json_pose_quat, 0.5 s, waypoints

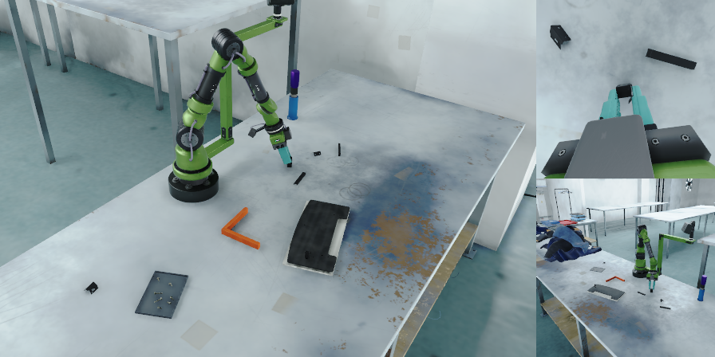R 176 306 40, 29 21 -93, 57 -82 -1, 22. Camera 996 -1009 1005, -47 68 -56, 81 58 3
{"arm": {"position": [0.176, 0.306, 0.040], "rotation": [0.057, -0.938, -0.295, -0.173], "gripper": 0.022}}

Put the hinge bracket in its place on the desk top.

{"arm": {"position": [0.218, 0.266, 0.080], "rotation": [-0.027, -0.911, -0.372, -0.178], "gripper": 0.000}}
